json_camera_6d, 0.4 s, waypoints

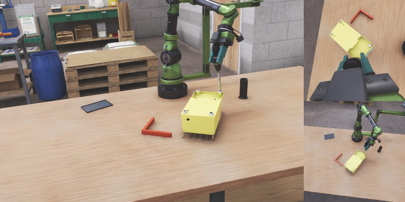R 280 -179 1283, -29 96 -1, -51 -15 85, 37. Camera 604, -7 -92 -38
{"arm": {"position": [0.280, -0.179, 1.283], "rotation": [-0.810, -0.254, -0.529, -0.509, -0.147, 0.848], "gripper": 0.037}}

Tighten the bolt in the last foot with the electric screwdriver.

{"arm": {"position": [0.279, -0.178, 1.286], "rotation": [-0.809, -0.254, -0.530, -0.509, -0.149, 0.848], "gripper": 0.000}}
